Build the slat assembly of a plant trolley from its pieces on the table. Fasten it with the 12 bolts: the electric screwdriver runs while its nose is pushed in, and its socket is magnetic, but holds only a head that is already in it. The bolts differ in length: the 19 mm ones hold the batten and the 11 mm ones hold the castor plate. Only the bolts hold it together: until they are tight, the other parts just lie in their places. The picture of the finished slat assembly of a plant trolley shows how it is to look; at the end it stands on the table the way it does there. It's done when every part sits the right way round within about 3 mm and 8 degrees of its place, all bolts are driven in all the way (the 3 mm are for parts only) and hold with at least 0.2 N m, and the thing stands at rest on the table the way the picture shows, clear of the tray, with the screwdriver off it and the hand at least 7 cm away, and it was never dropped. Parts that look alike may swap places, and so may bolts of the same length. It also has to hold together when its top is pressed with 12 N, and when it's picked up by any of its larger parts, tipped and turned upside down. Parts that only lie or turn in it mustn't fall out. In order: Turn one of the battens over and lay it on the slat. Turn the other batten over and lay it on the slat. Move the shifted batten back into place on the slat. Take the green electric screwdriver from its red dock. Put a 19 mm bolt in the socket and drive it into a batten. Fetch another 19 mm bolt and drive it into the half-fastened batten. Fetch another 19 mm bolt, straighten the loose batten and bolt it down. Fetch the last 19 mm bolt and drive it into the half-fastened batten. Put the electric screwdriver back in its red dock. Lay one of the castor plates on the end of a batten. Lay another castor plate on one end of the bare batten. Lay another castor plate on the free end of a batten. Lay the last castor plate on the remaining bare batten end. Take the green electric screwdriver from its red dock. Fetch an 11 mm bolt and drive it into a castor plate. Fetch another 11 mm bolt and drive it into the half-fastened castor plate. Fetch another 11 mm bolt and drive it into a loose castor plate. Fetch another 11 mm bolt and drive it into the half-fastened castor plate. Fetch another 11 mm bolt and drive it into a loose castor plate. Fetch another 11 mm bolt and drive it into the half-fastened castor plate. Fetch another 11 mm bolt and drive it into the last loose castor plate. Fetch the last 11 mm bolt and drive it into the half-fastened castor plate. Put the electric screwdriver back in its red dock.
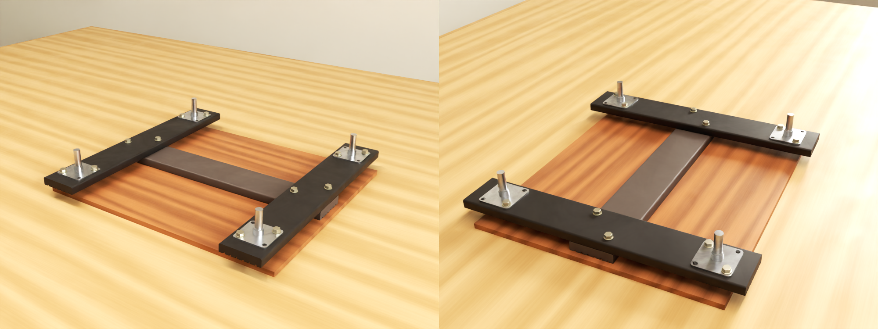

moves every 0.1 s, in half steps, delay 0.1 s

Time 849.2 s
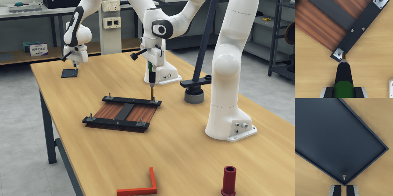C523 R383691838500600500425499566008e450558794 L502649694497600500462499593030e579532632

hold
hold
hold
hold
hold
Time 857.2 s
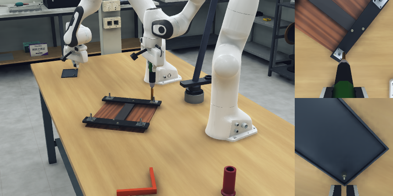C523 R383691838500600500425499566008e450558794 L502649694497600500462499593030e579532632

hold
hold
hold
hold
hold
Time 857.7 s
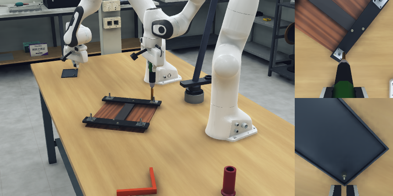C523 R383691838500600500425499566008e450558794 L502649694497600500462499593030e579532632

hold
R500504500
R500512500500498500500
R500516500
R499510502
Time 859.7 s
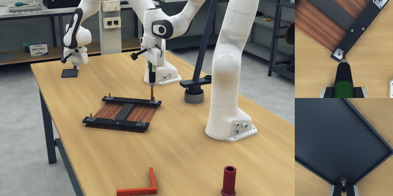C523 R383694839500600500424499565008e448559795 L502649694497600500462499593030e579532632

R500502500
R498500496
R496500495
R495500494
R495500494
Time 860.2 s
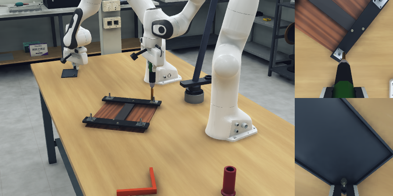C523 R382694838500600500424499565008e448560794 L502649694497600500462499593030e579532632

R495500494
R496500495
R496500495
R496500495
R495500494
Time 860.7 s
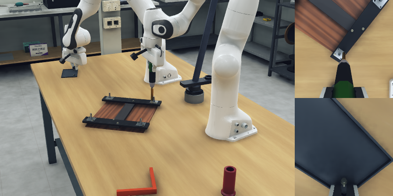C523 R381694836500600501424499565008e447560794 L502649694497600500462499593030e579532632

R496500495
R496500495
R495500497
R495502497
R498504499
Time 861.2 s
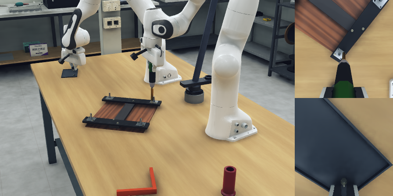C523 R380694835500600501424499565008e447560793 L502649694497600500462499593030e579532632

R501504498
R502502501
R500502500
R500504500
hold
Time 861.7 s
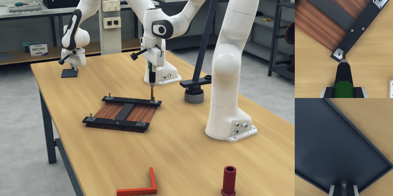C523 R380695835500600500424499565008e447561793 L502649694497600500462499593030e579532632

hold
hold
R500502500500500500497
hold
hold
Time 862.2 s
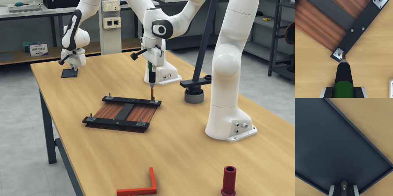C523 R380696835500600500424499565008e446561793 L502649694497600500462499593030e579532632

R499502502500500500497
hold
hold
hold
hold
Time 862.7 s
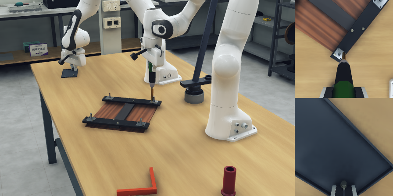C523 R380696835500600500424500565003e446561793 L502649694497600500462499593030e579532632

hold
hold
hold
hold
hold
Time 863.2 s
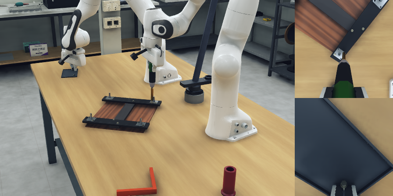C523 R380696835500600500424499565003e446561793 L502649694497600500462499593030e579532632

hold
hold
hold
hold
hold
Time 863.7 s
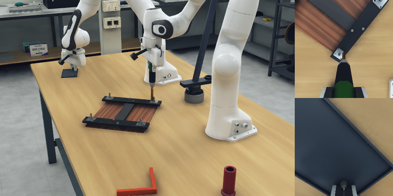C523 R380696835500600500424499565003e446561793 L502649694497600500462499593030e579532632

hold
hold
hold
hold
hold
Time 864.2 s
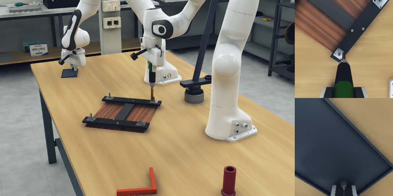C523 R380696835500600500424499565003e446561793 L502649694497600500462499593030e579532632

hold
hold
hold
hold
hold
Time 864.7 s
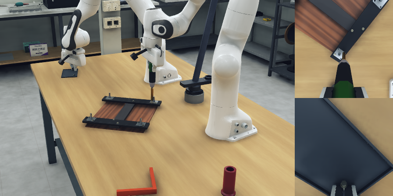C523 R380696835500600500424499565003e446561793 L502649694497600500462499593030e579532632

hold
hold
R502500501 L501508498
R502492501 L501500498
R500480500 L501490498
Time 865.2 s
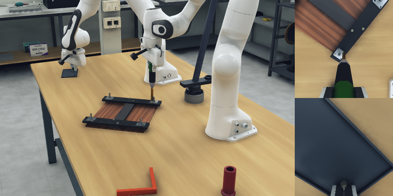C523 R380696835500600500424500565003e446561793 L502649694497600500462499593030e579532632

R498458499 L500468500
R501440496 L498446499
R504430483496496502500 L476430503
R510430468490492503500 L449432506
R522450440482488505500 L427438507
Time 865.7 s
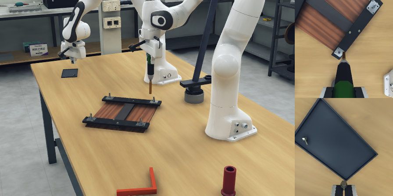C523 R381682833498600498423500564003e454553792 L499638694497600500463499593030e585533630

R531470414474482506500 L414446508
R537484399469480510500 L407452508
R537486394468480511500 L405452509
R539486395468480511500 L407450511
R538486397468480511500 L408450509500500500500
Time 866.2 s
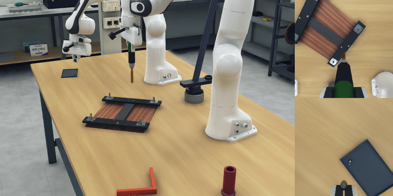C523 R390675809491596474413506549003e468543792 L475624696498600500462500593030e571532632

R535484398468480514500 L407450508
R536486396468480514500 L407452508
R535486398469480513500 L408454509
R537486399469478510500 L408454509
R537484399467478509500 L408454509
